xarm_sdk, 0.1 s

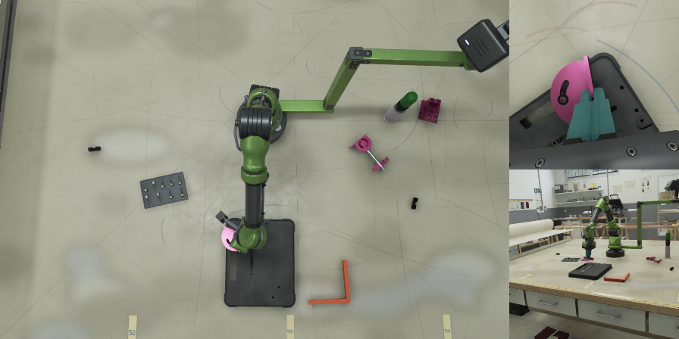R 385 -73 82, -6 -19 -98, -91 42 -3, 4. Camera 417 -34 1364, -18 1 -98, 0 100 1
arm.set_servo_cartesian([384.9, -73.3, 81.9, -178.4, -11.5, -114.9])
arm.set_gripper_position(33)

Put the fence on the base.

arm.set_servo_cartesian([427.4, -46.1, 76.2, -178.8, -13.7, -102.1])
arm.set_gripper_position(0)
